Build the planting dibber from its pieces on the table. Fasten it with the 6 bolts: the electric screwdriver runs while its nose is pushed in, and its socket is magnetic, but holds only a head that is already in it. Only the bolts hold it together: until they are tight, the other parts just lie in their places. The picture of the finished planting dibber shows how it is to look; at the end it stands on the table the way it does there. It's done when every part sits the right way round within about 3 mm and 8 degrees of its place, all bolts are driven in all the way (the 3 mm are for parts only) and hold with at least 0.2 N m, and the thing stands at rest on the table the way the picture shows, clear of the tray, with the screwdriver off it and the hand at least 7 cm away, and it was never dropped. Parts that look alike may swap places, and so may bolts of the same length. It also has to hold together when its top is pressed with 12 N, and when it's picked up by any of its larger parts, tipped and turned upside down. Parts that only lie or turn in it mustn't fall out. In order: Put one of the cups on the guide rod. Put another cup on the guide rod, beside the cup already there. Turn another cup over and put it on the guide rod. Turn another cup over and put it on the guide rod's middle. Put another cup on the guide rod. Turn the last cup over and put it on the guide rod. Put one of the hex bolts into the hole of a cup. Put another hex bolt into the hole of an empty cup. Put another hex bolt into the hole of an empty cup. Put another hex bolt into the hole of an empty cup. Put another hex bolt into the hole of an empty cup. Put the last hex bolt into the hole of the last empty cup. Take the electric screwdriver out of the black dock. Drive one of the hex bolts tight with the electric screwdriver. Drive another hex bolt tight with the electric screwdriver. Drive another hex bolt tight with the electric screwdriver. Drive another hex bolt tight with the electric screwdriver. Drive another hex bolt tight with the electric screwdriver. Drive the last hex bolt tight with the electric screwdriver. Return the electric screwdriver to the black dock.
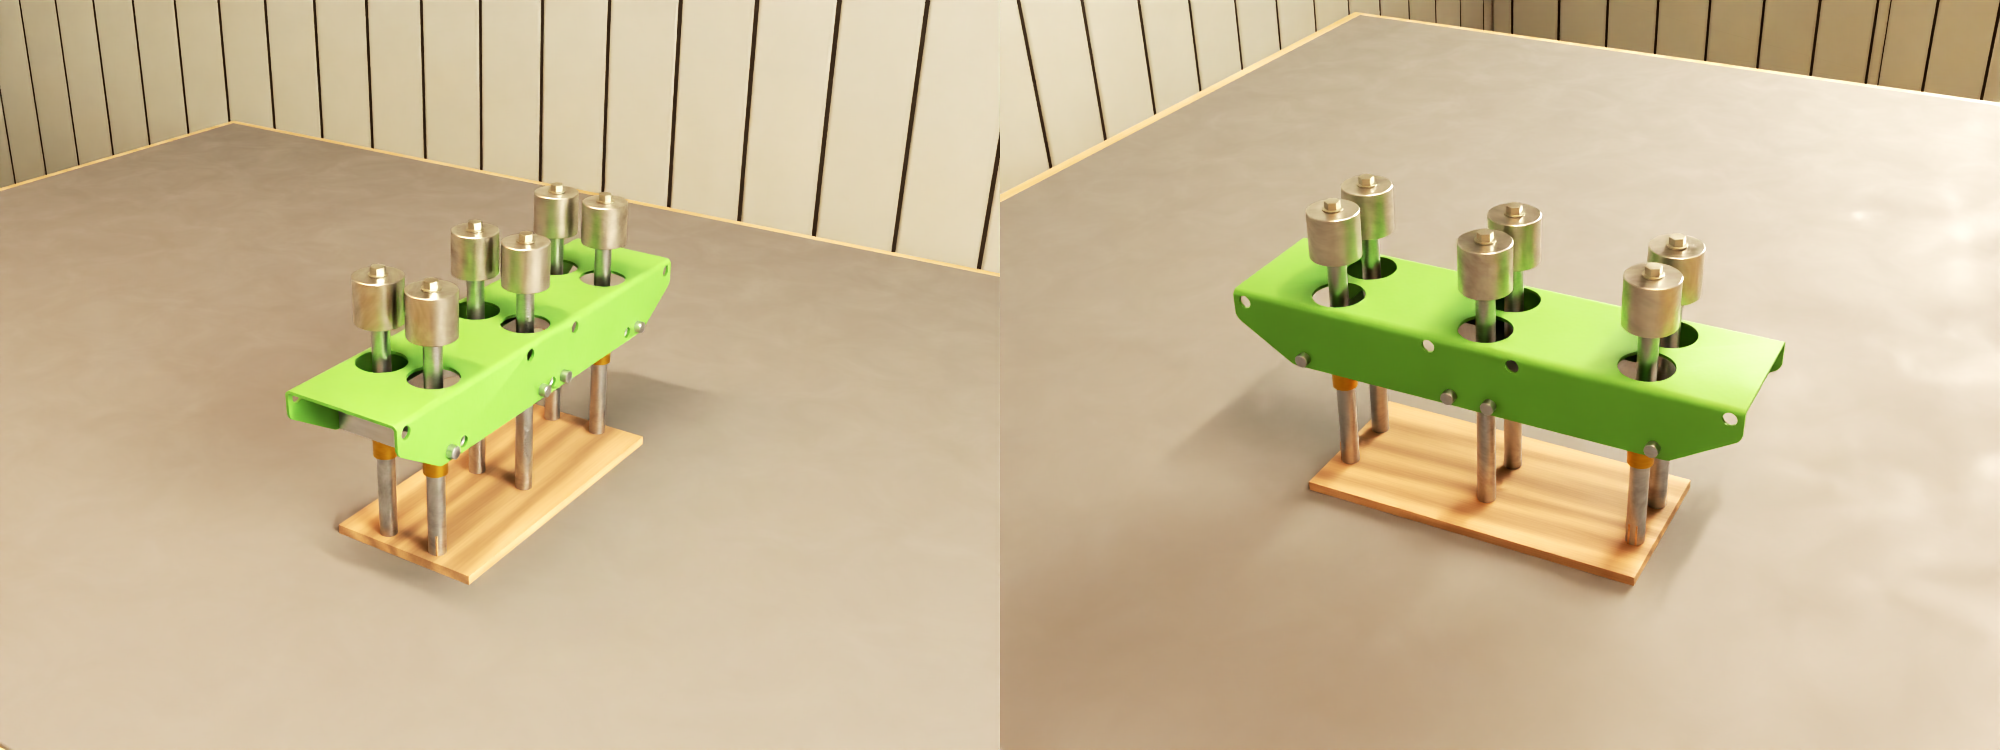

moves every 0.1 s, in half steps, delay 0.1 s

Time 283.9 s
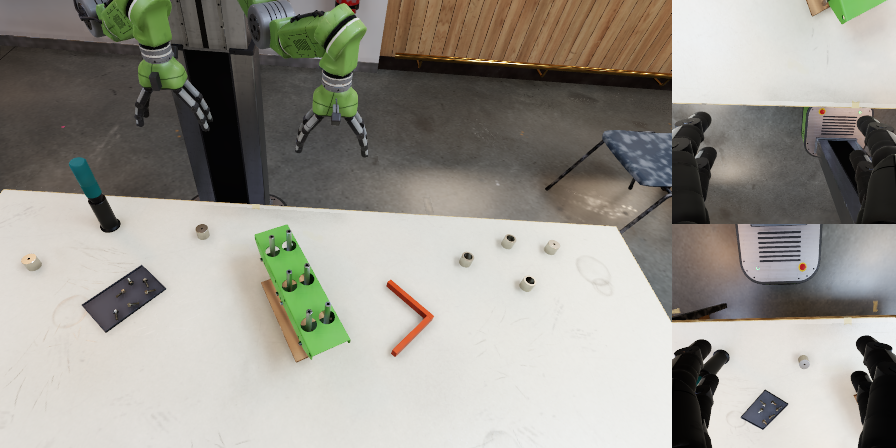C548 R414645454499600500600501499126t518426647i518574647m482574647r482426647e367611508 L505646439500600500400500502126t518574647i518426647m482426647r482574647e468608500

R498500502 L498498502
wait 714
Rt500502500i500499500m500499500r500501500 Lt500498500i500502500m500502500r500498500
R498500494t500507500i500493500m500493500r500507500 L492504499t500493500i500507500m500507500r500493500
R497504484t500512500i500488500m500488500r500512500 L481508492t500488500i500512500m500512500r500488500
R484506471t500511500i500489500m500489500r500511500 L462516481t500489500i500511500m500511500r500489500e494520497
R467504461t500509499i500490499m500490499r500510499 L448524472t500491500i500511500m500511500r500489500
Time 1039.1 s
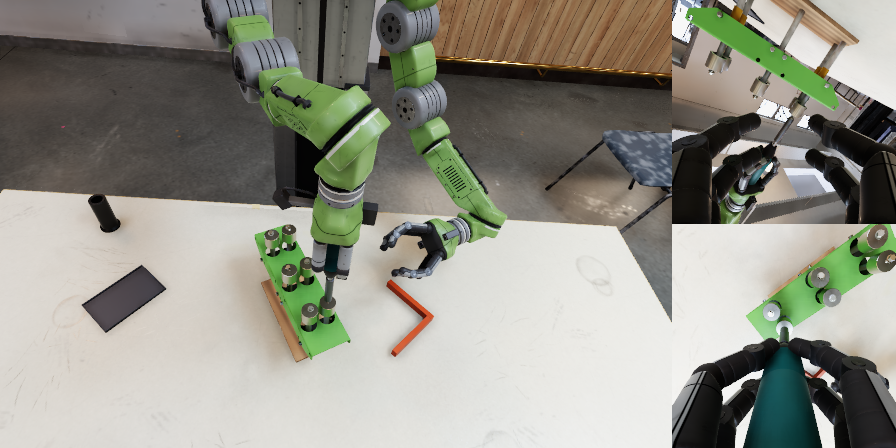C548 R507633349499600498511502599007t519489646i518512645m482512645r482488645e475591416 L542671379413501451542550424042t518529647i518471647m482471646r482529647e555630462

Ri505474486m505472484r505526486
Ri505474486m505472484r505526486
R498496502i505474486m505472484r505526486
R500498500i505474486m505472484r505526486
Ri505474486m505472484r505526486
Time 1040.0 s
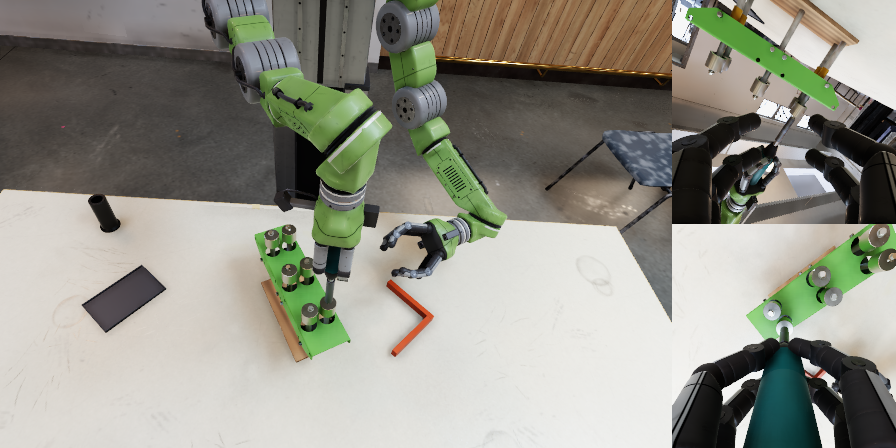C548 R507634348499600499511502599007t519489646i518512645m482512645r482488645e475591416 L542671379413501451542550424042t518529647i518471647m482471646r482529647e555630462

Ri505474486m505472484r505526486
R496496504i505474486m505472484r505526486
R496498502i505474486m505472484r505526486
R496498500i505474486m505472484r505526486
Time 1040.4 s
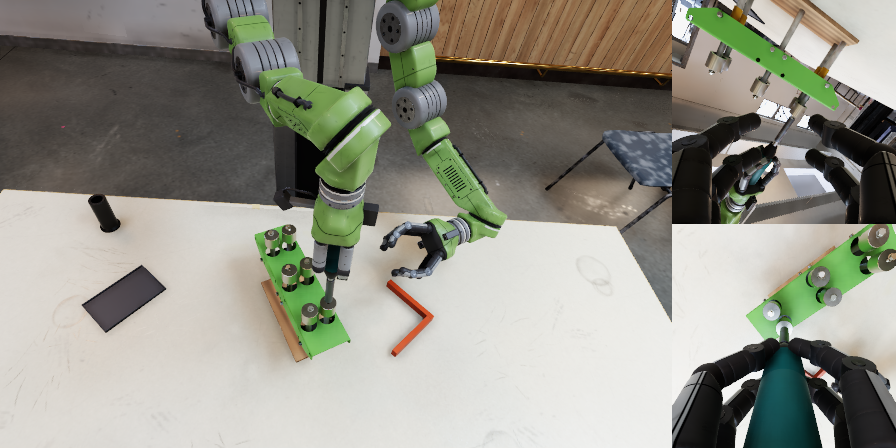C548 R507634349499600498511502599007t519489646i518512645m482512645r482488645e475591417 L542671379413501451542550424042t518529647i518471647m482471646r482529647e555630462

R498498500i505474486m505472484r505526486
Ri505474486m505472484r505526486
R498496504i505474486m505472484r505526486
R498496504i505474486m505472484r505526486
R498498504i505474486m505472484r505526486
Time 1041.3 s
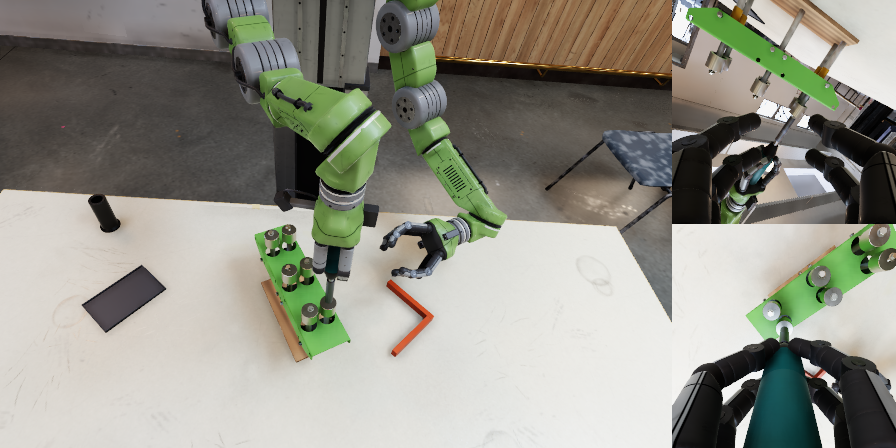C548 R507634349499600498511502599007t519489646i518512645m482512645r482488645e475591416 L542671379413501451542550424042t518529647i518471647m482471646r482529647e555630462

Ri505474486m505472484r505526486
Ri505474486m505472484r505526486
Ri505474486m505472484r505526486
Ri505474486m505472484r505526486
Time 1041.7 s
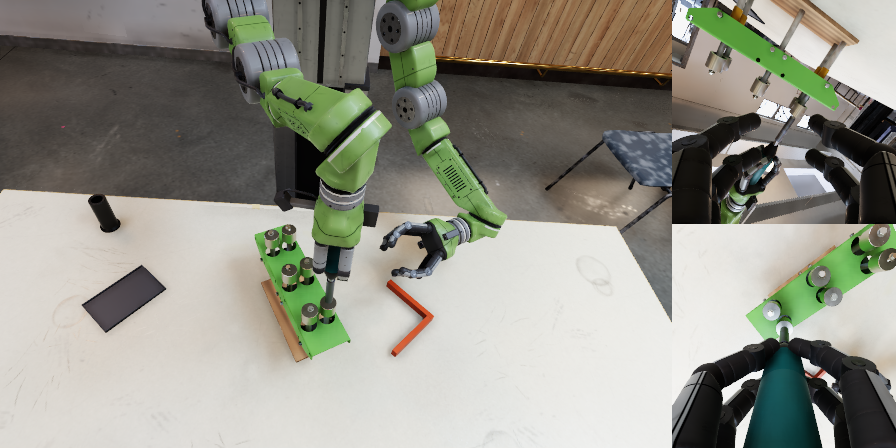C548 R507634348499600498511502599007t519489646i518512645m482512645r482488645e475591416 L542671379413501451542550424042t518529647i518471647m482471646r482529647e555630462

Ri505474486m505472484r505526486
Ri505474486m505473484r505526486
Ri505474486m505473484r505526486
Ri505474486m505472484r505526486
Ri505474486m505472484r505526486
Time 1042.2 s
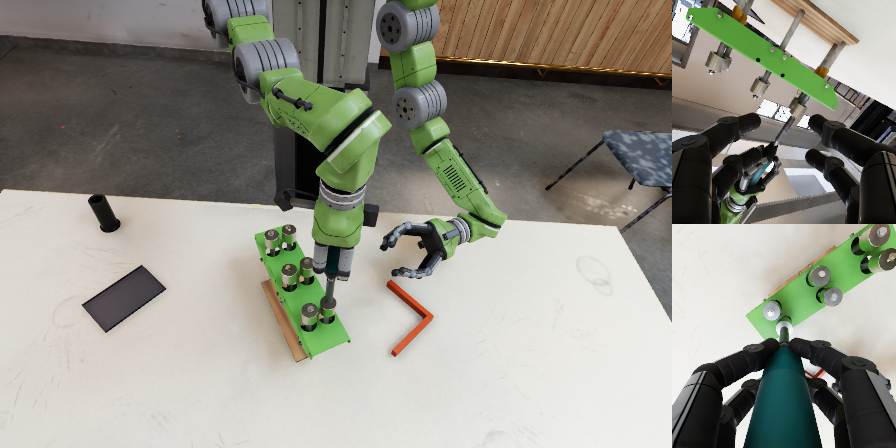C548 R507634349499600498511502599007t519489646i518512645m482512645r482488645e475591416 L542671379413501451542550424042t518529647i518471647m482471646r482529647e555630462

Ri505474486m505472484r505526486
Ri505474486m505473484r505526486
Ri505474486m505473484r505526486
Ri505474486m505473484r505526486
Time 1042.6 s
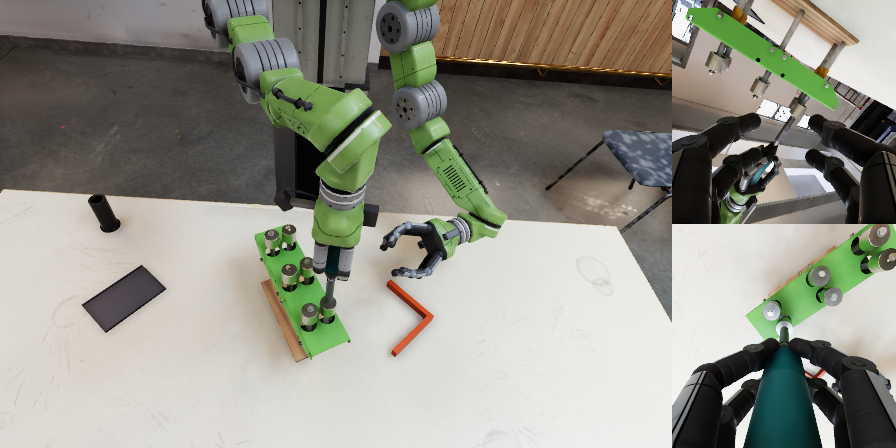C548 R507634349499600498511502599007t519489646i518512645m482512645r482488645e475591416 L542671379413501451542550424042t518529647i518471647m482471646r482529647e555630462

Ri505474486m505472484r505526486
Ri505474486m505472484r505526486
Ri505474486m505473484r505526486
Ri505474486m505473484r505526485
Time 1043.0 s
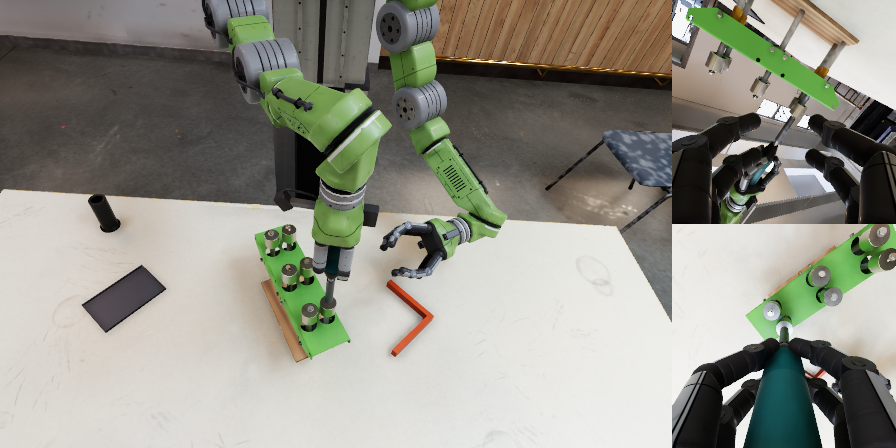C548 R507634349499600498511502599007t519489646i518512645m482512645r482488645e475591416 L542671379413501451542550424042t518529647i518471647m482471646r482529647e555630462

Ri505474486m505473484r505526485
Ri505474486m505472484r505526486
Ri505474486m505472484r505526486
Ri505474486m505473484r505526486
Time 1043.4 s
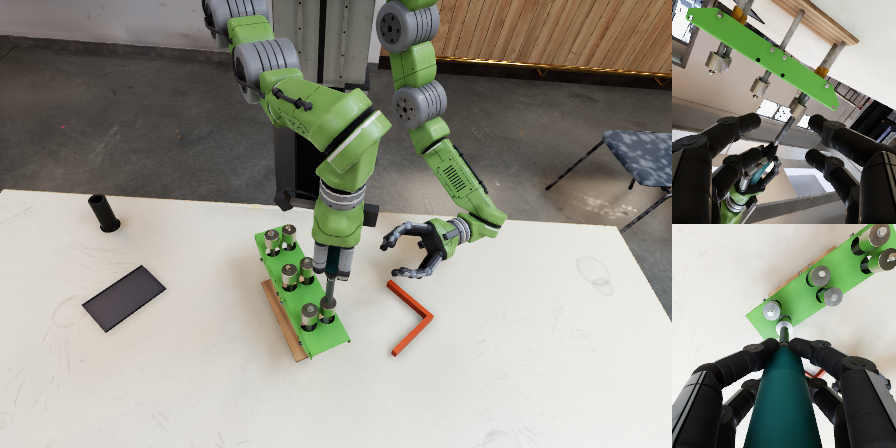C548 R507634349499600498511502599007t519489646i518512645m482512645r482488645e475591416 L542671379413501451542550424042t518529647i518471647m482471646r482529647e555630462

Ri505474486m505473484r505526486
Ri505474486m505473484r505526486
Rt497519490i505474486m505472484r505526486
Ri505474486m505472484r505526486
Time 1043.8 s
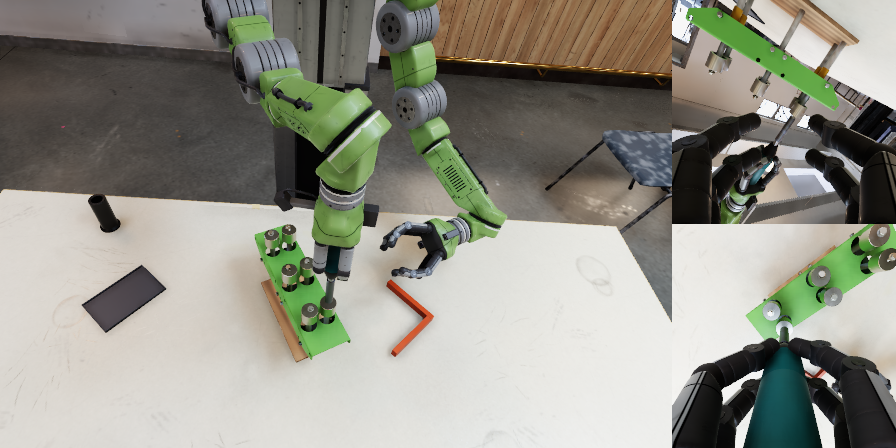C548 R507634349499600498511502599007t519489646i518512645m482512645r482488645e475591416 L542671379413501451542550424042t518529647i518471647m482471646r482529647e555630462

Ri505474486m505473484r505526485
Ri505474486m505473484r505526485
Ri505474486m505473484r505526485
Ri505474486m505472484r505526485
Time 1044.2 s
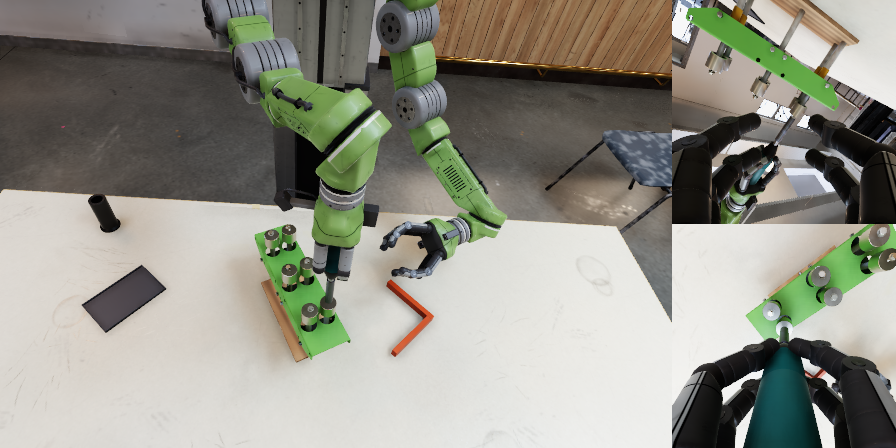C548 R507634349499600498511502599007t518489646i518512645m482512645r482488645e475591416 L542671379413501451542550424042t518529647i518471647m482471646r482529647e555630462

Ri505474486m505472484r505526485
Ri505474486m505473484r505526485
Ri505474486m505473484r505526485
Ri505474486m505473484r505526485
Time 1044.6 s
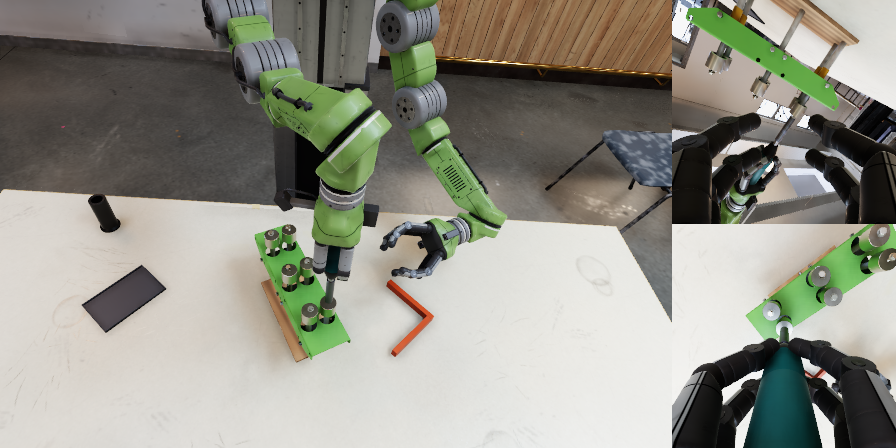C548 R507634349499600498511502599007t518489646i518512645m482512645r482488645e475591416 L542671379413501451542550424042t518529647i518471647m482471646r482529647e555630462

Ri505474486m505473484r505526485
Ri505474486m505473484r505526486
Ri505474486m505473484r505526486
Ri505474486m505473484r505526485
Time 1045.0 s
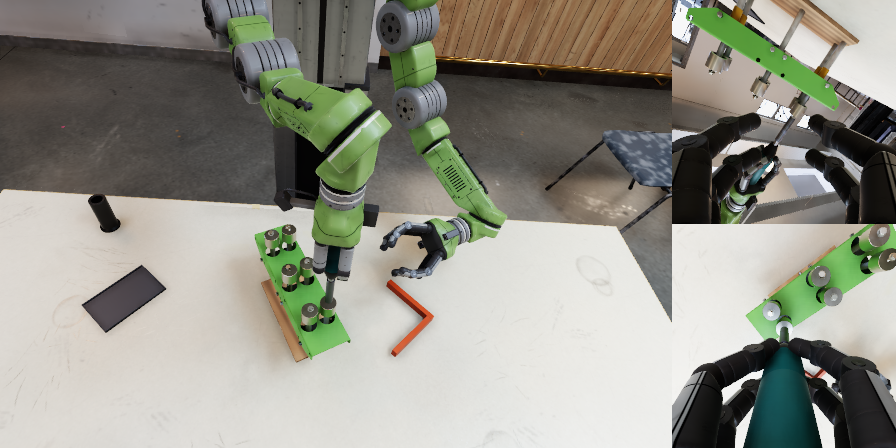C548 R507634349499600498511502599007t518489646i518512645m482512645r482488645e475591416 L542671379413501451542550424042t518529647i518471647m482471646r482529647e555630462

Ri505474486m505473484r505526485
Ri505474486m505473484r505526485
Ri505474486m505473484r505526485
Ri505474486m505473484r505526485
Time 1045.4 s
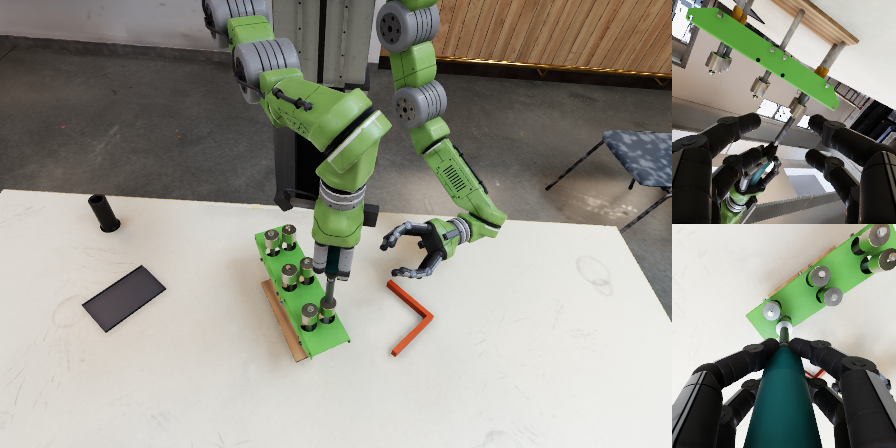C548 R507634349499600498511502599007t518489646i518512645m482512645r482488645e475591416 L542671379413501451542550424042t518529647i518471647m482471646r482529647e555630462

Ri505474486m505473484r505526485
Ri505474486m505473484r505526485
Ri505474486m505473484r505526485
Ri505474486m505473484r505526485
Ri505474486m505473484r505526485
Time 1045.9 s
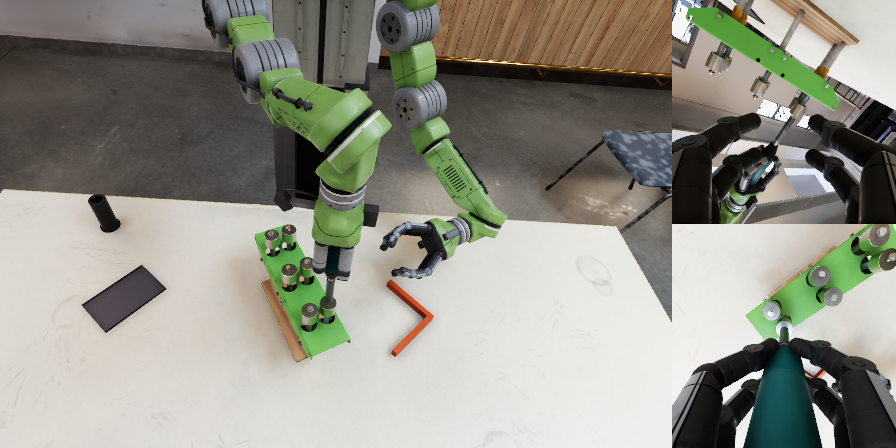C548 R507634349499600498511502599007t518489646i518512645m482512645r482488645e475591416 L542671379413501451542550424042t518529647i518471647m482471646r482529647e555630462

Ri505474486m505473484r505526485
Ri505474486m505473484r505526485
Ri505474486m505473484r505526485
Ri505474486m505473484r505526485
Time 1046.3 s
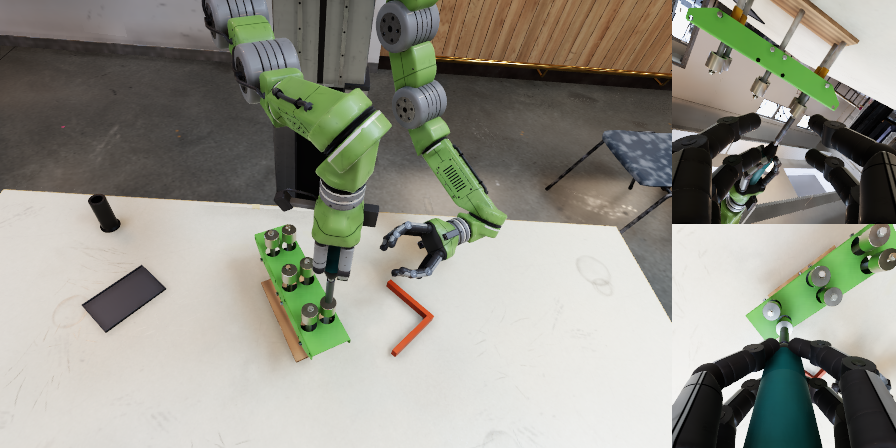C548 R507634349499600498511502599007t518489646i518512645m482512645r482488645e475591416 L542671379413501451542550424042t518529647i518471647m482471646r482529647e555630462

Ri505474486m505473484r505526485
Ri505474486m505473484r505526485
Ri505474486m505473484r505526485
R496504504i505474486m505473484r505526485
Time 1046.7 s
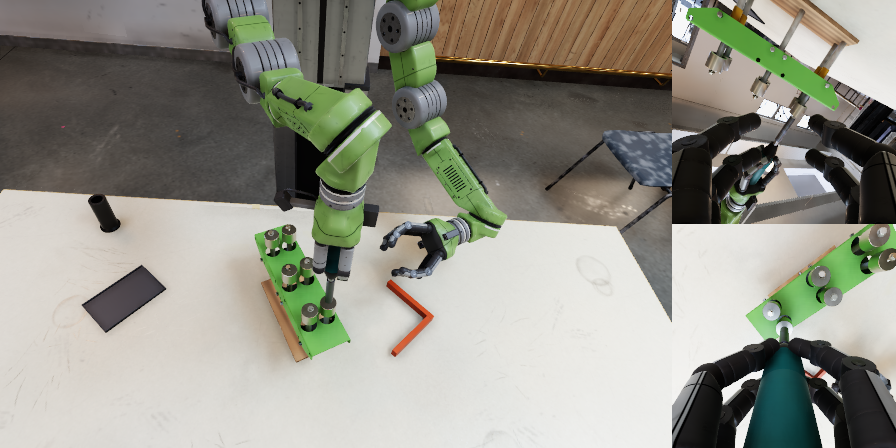C548 R507634349499600498511502599007t518489646i518512645m482512645r482488645e475591416 L542671379413501451542550424042t518529647i518471647m482471646r482529647e555630462

R496508504i505474486m505473484r505526485
R496510502i505474486m505473484r505526485
R496512502i505474486m505473484r505526485
R496514502i505474486m505473484r505526486
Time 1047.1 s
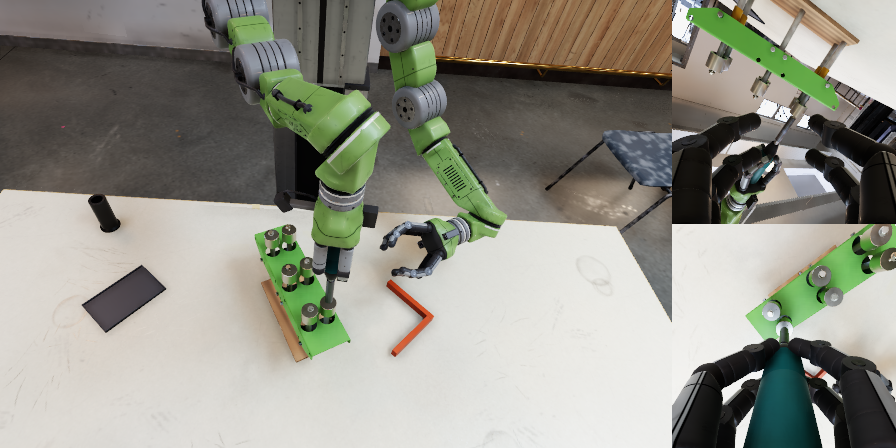C548 R507635349499600498511502599007t518489646i518512645m482512645r482488645e475592417 L542671379413501451542550424042t518529647i518471647m482471646r482529647e555630462

R496514502i505474486m505473484r505526486
Ri505474486m505473484r505526486
Ri505474486m505473484r505526486
R496514502i505474486m505473484r505526486
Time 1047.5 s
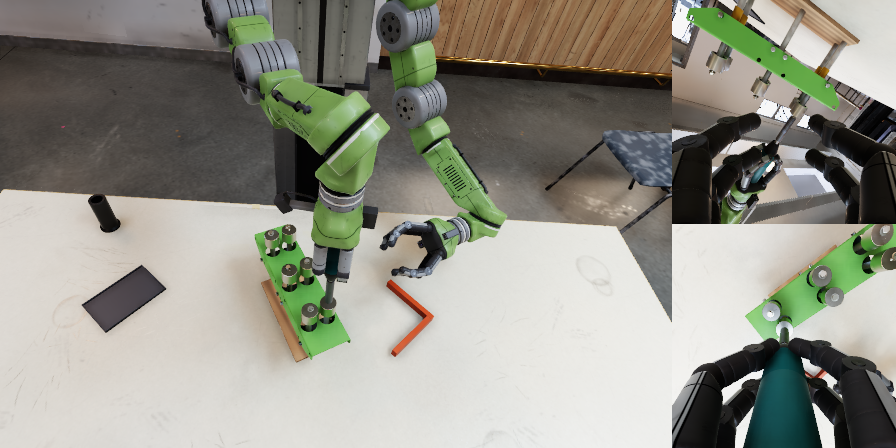C548 R507635349499600498511502599007t518489646i518512645m482512645r482488645e475592416 L542671379413501451542550424042t518529647i518471647m482471646r482529647e555630462

Ri505474486m505473484r505526486
Ri505474486m505473484r505526486
R496514502i505474486m505473484r505526486
R496514502i505474486m505473484r505526486
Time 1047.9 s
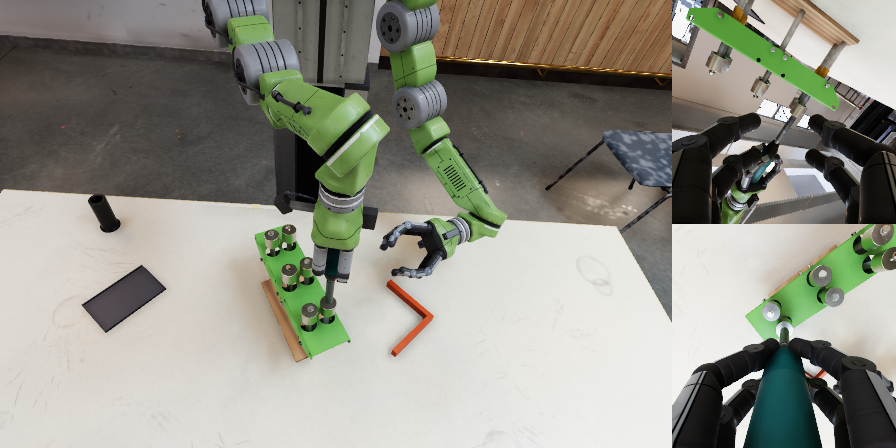C548 R507636348499600498511502599007t518489646i518512645m482512645r482488645e475592416 L542671379413501451542550424042t518529647i518471647m482471646r482529647e555630462

Ri505474486m505473484r505526486
R494516504i505474486m505473484r505526486
Ri505474486m505473484r505526486
Ri505474486m505473484r505526486
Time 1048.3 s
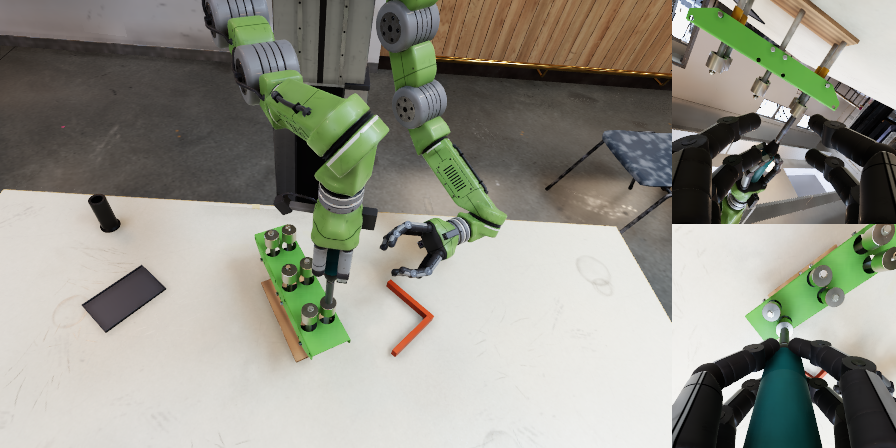C548 R507636349499600498511502599007t518489646i518512645m482512645r482488645e475592416 L542671379413501451542550424042t518529647i518471647m482471646r482529647e555630462

R496516502i505474486m505473484r505526486
Ri505474486m505473484r505526486
Ri505474486m505473484r505526486
R496516504i505474486m505473484r505526486
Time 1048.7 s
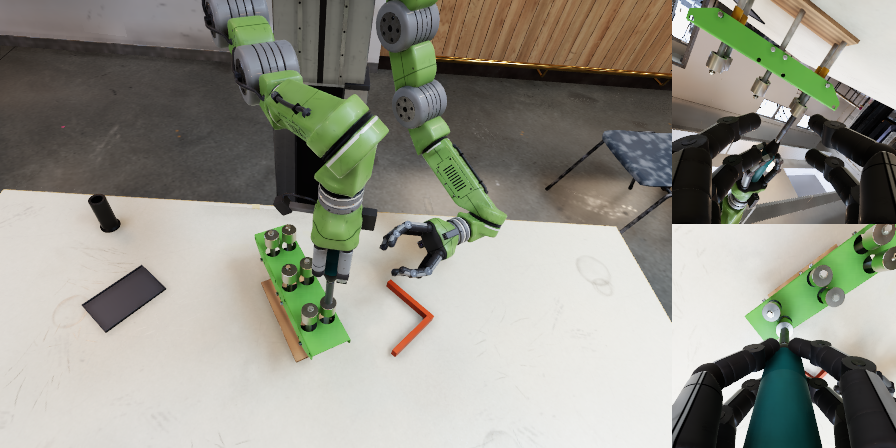C548 R507636348499600498511502599007t518489646i518512645m482512645r482488645e475592416 L541671379413501451542550424042t518529647i518471647m482471646r482529647e555630462

Ri505474486m505473484r505526486
Ri505474486m505473484r505526486
Ri505474486m505473484r505526486
Ri505474486m505473484r505526486
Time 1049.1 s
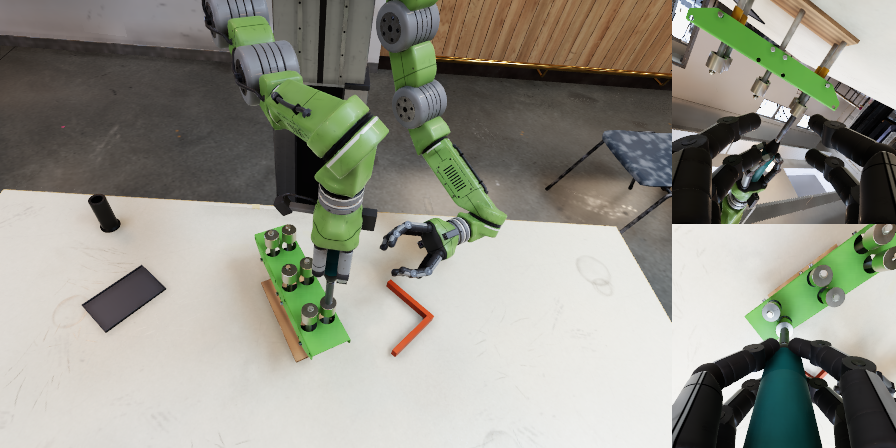C548 R507636349499600498511502599007t518489646i518512645m482512645r482488645e475593416 L542671379413501451542550424042t518529647i518471647m482471646r482529647e555630462

R496514504i505474486m505473484r505526486
R496516504i505474486m505473484r505526486
Ri505474486m505473484r505526486
Ri505474486m505473484r505526486
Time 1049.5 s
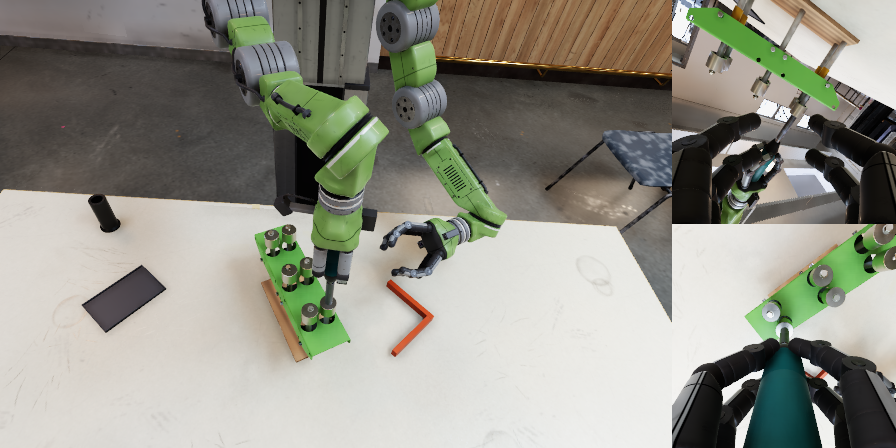C548 R507637349499600498511502599007t518489646i518512645m482512645r482488645e475593417 L541671379413501451542550424042t518529647i518471647m482471646r482529647e555630462

Ri505474486m505473484r505526486
R496514502i505474486m505473484r505526486
Ri505475486m505472484r505525486
Ri505474486m505472484r505526486
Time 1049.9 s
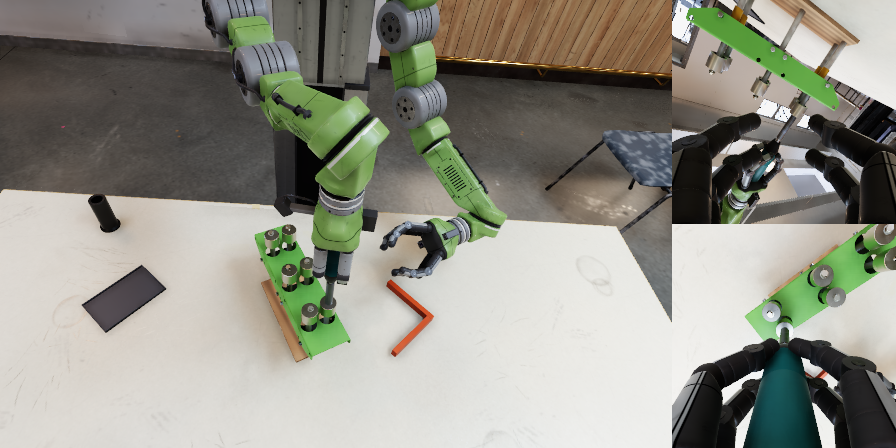C548 R507637348499600498511502599007t518489646i518512645m482512645r482489645e475593416 L542671379413501451542550424042t518529647i518471647m482471646r482529647e555630462

Ri505474486m505472484r505526486
Ri505474486m505472484r505526486
Ri505474486m505472484r505526486
Ri505474486m505472484r505526486
Ri505474486m505472484r505526486
Ri505474486m505472484r505526486
Ri505474486m505472484r505526486
Ri505474486m505473484r505526486
Rt498520489i505474486m505473484r505526486
Ri505474486m505472484r505526486
Ri505474486m505473484r505526486
Ri505474486m505473485r505526486
